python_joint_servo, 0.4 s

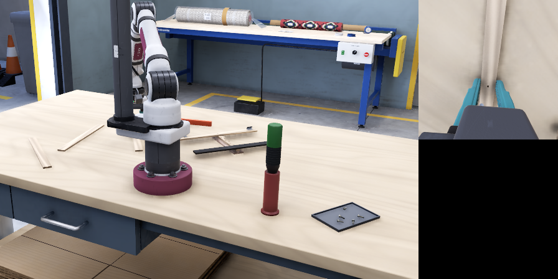R joints -44 50 93 -11 43 -5, 317 307 15, 0 0 -100, 61 -79 0, 26. Camera -1171 -719 600, 85 42 -32, 44 -90 2
arm.servo_j([-0.769, 0.865, 1.625, -0.192, 0.759, -0.082])
arm.gripper.move(0.026)

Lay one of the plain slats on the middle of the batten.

arm.servo_j([-0.766, 0.826, 1.632, -0.202, 0.795, -0.086])
arm.gripper.move(0.000)
